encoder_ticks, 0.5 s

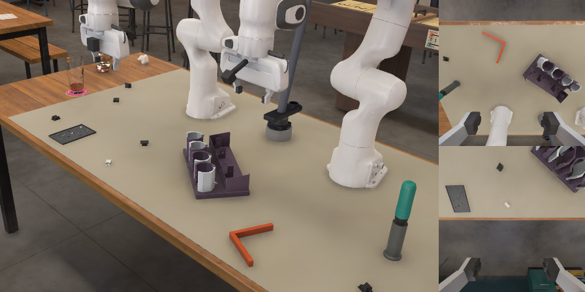R joints 8 2 5 111 0 68 13, 612 -232 371, 1 0 -100, 0 100 0, 80. L joints 9 -18 2 128 1 70 10, 513 274 396, 0 0 -100, 0 -100 0, 80. Camera 1479 1068 888, -65 -61 -46, -70 72 4
2142,2069,2105,3305,2046,2818,2199,80,2147,1849,2068,3503,2055,2840,2164,80

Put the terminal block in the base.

2139,2075,2104,3333,2046,2783,2174,40,2141,1851,2059,3531,2051,2809,2150,80
